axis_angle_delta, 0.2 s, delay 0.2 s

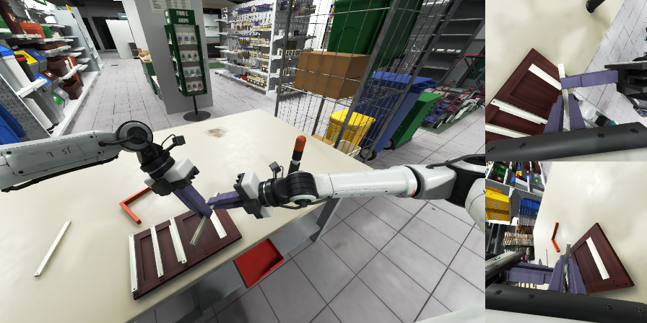R 474 -26 123, 44 75 -50, -25 -43 -87, 8. L 444 4 129, -24 -43 -87, -44 -75 49, 12. Base. Head -16 38. Camera 153 -24 524, 76 -22 -61, -27 -96 0

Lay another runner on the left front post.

right position: 0.0 0.0 0.0; rotation: -0.05 0.72 0.70 0.1; gripper: 3.0
left position: 0.0 0.0 0.0; rotation: -0.63 -0.48 0.61 0.1; gripper: 0.0
base: 0.0 0.0 0.0
head: 0.2 0.0
